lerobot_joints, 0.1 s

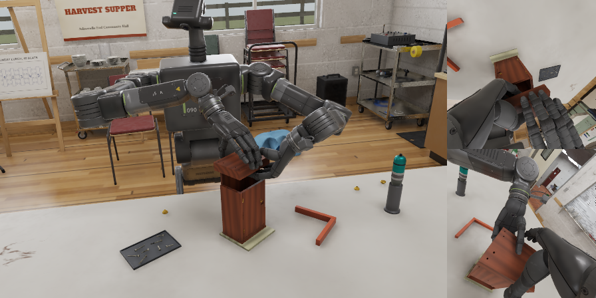R joints 99 21 -83 107 63 -69 52, 473 67 244, 8 6 -99, 78 62 10, 96, tips 15 -19 119, 21 113 121, 4 113 122, -12 114 118, -28 111 98. L joints 72 38 -55 81 117 -92 105, 475 86 233, -43 -90 -5, -8 -2 100, 18, tips 16 -33 123, 21 -66 125, 4 -66 125, -13 -66 122, -28 -65 110. Torso joints 248. Base. Camera 1331 -71 654, -91 10 -40, 13 99 -5
{"right_j1.pos": 98.5, "right_j2.pos": 20.7, "right_j3.pos": -82.7, "right_j4.pos": 106.9, "right_j5.pos": 62.9, "right_j6.pos": -69.1, "right_j7.pos": 52.5, "right_grip.pos": 100, "right_thumb_x.pos": 15.1, "right_thumb_y.pos": -19.3, "right_thumb_z.pos": 119.4, "right_index_x.pos": 21.1, "right_index_y.pos": 112.7, "right_index_z.pos": 120.5, "right_middle_x.pos": 4.1, "right_middle_y.pos": 112.9, "right_middle_z.pos": 121.8, "right_ring_x.pos": -12.4, "right_ring_y.pos": 114.3, "right_ring_z.pos": 117.7, "right_little_x.pos": -28.3, "right_little_y.pos": 111.1, "right_little_z.pos": 97.6, "left_j1.pos": 71.5, "left_j2.pos": 38.5, "left_j3.pos": -55.0, "left_j4.pos": 81.3, "left_j5.pos": 117.4, "left_j6.pos": -91.9, "left_j7.pos": 104.8, "left_grip.pos": 19, "left_thumb_x.pos": 15.7, "left_thumb_y.pos": -33.4, "left_thumb_z.pos": 122.9, "left_index_x.pos": 21.0, "left_index_y.pos": -66.5, "left_index_z.pos": 125.1, "left_middle_x.pos": 3.9, "left_middle_y.pos": -66.4, "left_middle_z.pos": 124.6, "left_ring_x.pos": -12.7, "left_ring_y.pos": -65.7, "left_ring_z.pos": 121.9, "left_little_x.pos": -27.9, "left_little_y.pos": -65.5, "left_little_z.pos": 109.8, "t1.pos": 248.1, "forward.pos": 0.0, "left.pos": 0.0, "turn_left.pos": 0.0}

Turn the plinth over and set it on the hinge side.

{"right_j1.pos": 97.2, "right_j2.pos": 20.8, "right_j3.pos": -83.5, "right_j4.pos": 107.3, "right_j5.pos": 61.2, "right_j6.pos": -68.4, "right_j7.pos": 53.0, "right_grip.pos": 100, "right_thumb_x.pos": 15.2, "right_thumb_y.pos": -19.9, "right_thumb_z.pos": 119.5, "right_index_x.pos": 21.0, "right_index_y.pos": 112.9, "right_index_z.pos": 120.4, "right_middle_x.pos": 4.2, "right_middle_y.pos": 113.1, "right_middle_z.pos": 121.7, "right_ring_x.pos": -12.3, "right_ring_y.pos": 114.2, "right_ring_z.pos": 117.7, "right_little_x.pos": -28.4, "right_little_y.pos": 111.2, "right_little_z.pos": 97.6, "left_j1.pos": 71.5, "left_j2.pos": 38.5, "left_j3.pos": -55.0, "left_j4.pos": 81.3, "left_j5.pos": 117.5, "left_j6.pos": -91.9, "left_j7.pos": 104.8, "left_grip.pos": 4, "left_thumb_x.pos": 16.0, "left_thumb_y.pos": -57.4, "left_thumb_z.pos": 112.9, "left_index_x.pos": 20.4, "left_index_y.pos": -50.2, "left_index_z.pos": 120.0, "left_middle_x.pos": 4.7, "left_middle_y.pos": -60.2, "left_middle_z.pos": 121.8, "left_ring_x.pos": -12.2, "left_ring_y.pos": -63.2, "left_ring_z.pos": 121.1, "left_little_x.pos": -27.1, "left_little_y.pos": -65.1, "left_little_z.pos": 108.9, "t1.pos": 248.3, "forward.pos": 0.0, "left.pos": -0.2, "turn_left.pos": 0.0}
